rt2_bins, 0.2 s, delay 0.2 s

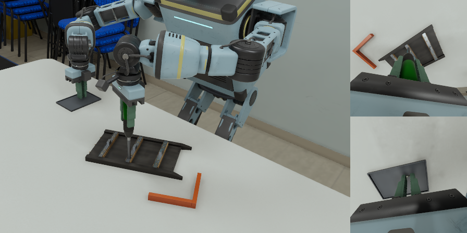R 420 -329 777, -1 0 -100, -100 0 1, 11. L 596 104 920, 0 1 -100, -34 -94 0, 31. Base. Camera 1241 741 1461, -70 -51 -50, -62 78 8

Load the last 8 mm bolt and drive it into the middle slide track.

0 128 128 127 128 128 128 195 128 128 128 128 128 128 255 128 128 128
